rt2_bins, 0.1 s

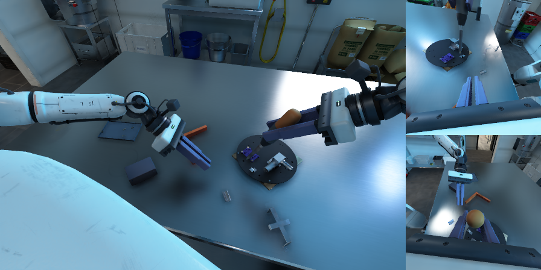R 511 78 971, -10 75 -65, 99 10 -4, 34. L 414 212 834, 16 -73 -66, -89 -40 22, 9. Base. Head 33 47. Camera 137 43 1318, 57 37 -74, 54 -84 0

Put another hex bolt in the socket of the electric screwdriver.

0 139 134 128 111 125 128 255 129 138 128 129 145 147 236 128 128 128 128 128
